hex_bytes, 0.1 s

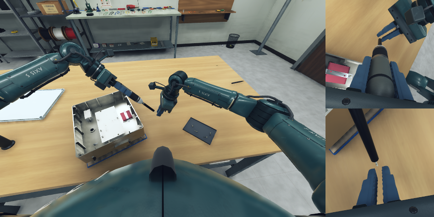R -18 457 383, -37 93 -1, -1 0 100, 10. L -150 321 380, 65 76 1, 50 -41 -76, 29. Base. Head 0 48. Camera 531, 0 74 67, 100 0 0

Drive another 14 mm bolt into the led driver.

7F07F27CE8017F1800E8B80E80B7B880B7F0800DB9800800800800800
